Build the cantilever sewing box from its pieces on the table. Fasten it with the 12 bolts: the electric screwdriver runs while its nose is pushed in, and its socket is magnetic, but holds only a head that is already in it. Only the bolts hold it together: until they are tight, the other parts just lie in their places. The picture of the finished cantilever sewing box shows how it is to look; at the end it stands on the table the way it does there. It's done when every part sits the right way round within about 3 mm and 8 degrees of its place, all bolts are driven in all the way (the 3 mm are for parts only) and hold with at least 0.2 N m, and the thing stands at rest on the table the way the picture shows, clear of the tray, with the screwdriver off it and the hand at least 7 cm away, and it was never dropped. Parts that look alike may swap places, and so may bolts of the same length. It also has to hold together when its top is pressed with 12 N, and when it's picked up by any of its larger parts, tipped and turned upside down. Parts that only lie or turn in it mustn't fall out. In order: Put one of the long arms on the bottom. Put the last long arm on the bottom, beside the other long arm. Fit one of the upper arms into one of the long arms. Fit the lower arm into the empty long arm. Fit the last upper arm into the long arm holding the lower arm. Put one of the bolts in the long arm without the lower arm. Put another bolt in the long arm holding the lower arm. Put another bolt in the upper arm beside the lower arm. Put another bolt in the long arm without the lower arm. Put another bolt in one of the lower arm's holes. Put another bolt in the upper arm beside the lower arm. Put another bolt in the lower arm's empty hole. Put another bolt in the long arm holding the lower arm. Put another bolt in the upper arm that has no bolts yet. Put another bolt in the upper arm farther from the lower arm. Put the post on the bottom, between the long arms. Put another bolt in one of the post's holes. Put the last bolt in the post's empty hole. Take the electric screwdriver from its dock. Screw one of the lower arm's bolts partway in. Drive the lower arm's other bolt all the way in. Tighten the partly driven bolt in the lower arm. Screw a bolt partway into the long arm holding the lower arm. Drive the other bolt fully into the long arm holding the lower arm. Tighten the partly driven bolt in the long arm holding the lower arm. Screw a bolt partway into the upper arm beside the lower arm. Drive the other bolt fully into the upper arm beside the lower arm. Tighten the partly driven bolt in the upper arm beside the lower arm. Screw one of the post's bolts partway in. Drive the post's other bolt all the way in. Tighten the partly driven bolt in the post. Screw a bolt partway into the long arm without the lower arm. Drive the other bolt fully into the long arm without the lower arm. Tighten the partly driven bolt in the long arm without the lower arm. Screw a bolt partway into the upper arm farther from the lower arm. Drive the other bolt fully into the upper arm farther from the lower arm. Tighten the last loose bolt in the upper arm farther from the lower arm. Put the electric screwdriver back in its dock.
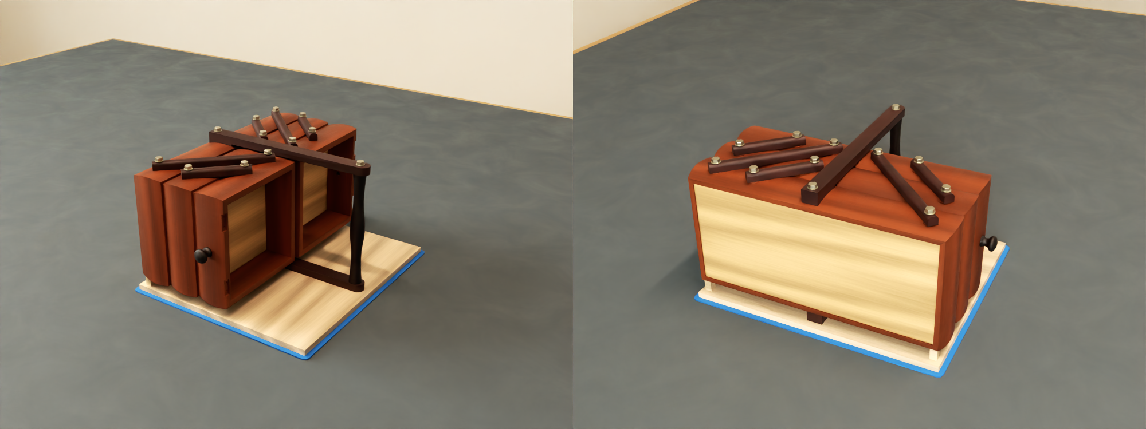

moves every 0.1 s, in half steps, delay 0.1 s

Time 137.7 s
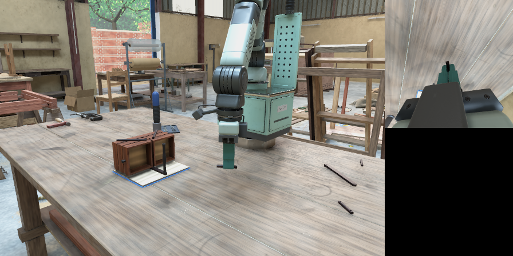C515 R522573430501600499481499402007e545453479

R403478540500492502500
R407478539500492502500
R407478541502492500500
R404478546500492500500e447492529
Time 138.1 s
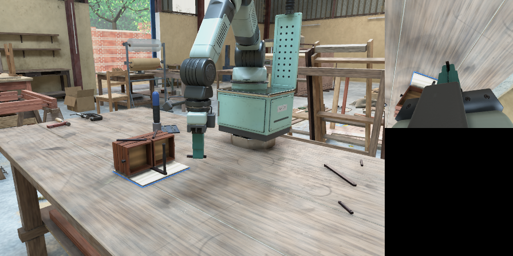C515 R502568438500600499487499401007e533450485

R407478549500494500500
R409476551500494500500
R413476550500492500500
R410476553500492500500
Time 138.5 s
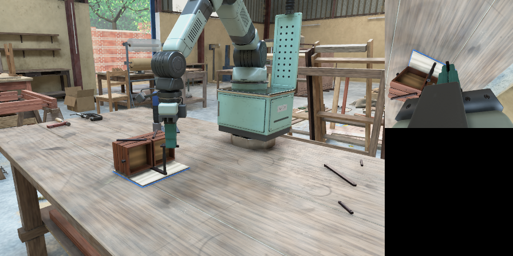C515 R483564447501600499492499400007e522449492

R421480550500492500500
R426480551500494500500
R435482547500494500500e472498527
R439484544
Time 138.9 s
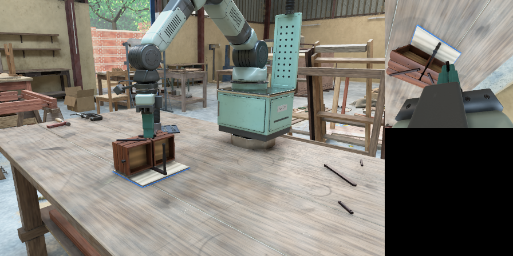C515 R465559458501600499498499400007e512448500

R449490537500496502500
R455498536500496500500
R467510524500496500500
R480524513
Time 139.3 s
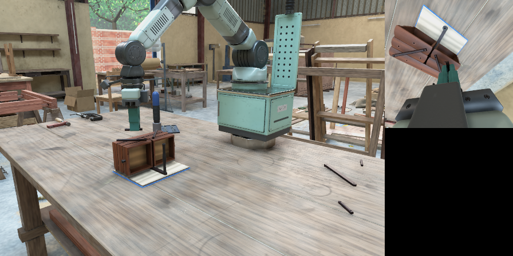C515 R454557467501600499501499400007e506448505

R491528506
R497526503
R500520500
R500514500
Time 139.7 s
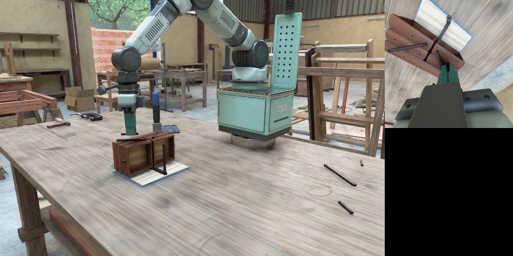C515 R451562468501600499502499400007e503452505

hold
hold
hold
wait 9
R500502500
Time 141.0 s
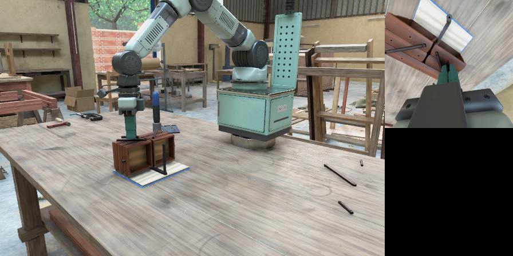C515 R451564468500600499502499400007e503453504

R500510500
R500516500
R500516500
R500512500
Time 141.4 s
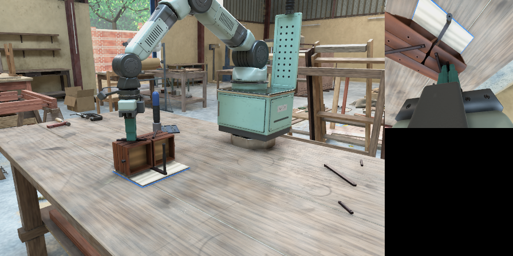C515 R451566469500600499502499400007e502454504

R500508500
R498506500
hold
R500504500
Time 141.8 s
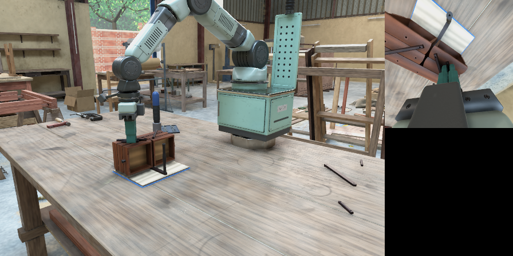C515 R451568469500600499502499400007e501455504

hold
hold
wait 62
R500500500500500500505
hold
